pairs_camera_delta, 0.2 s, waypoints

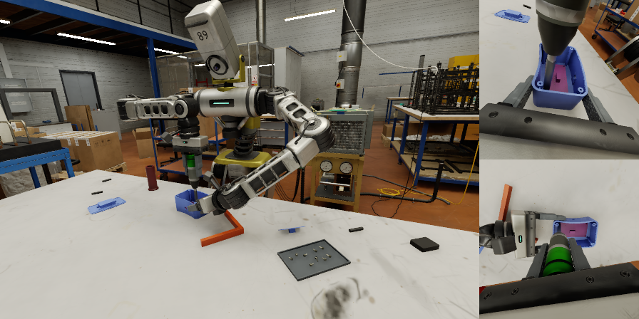R -154 42 746, 4 96 28, -90 -8 43, 35. L -135 157 795, -61 25 75, 72 -23 65, 81. Base. Camera 406, -5 -96 -28

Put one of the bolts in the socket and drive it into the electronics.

R: position x=+0 y=+4 z=+1 rotation rx=-0.1 ry=+0.1 rz=+0.1 grip=-10 | L: position x=+0 y=+2 z=+2 grip=-10
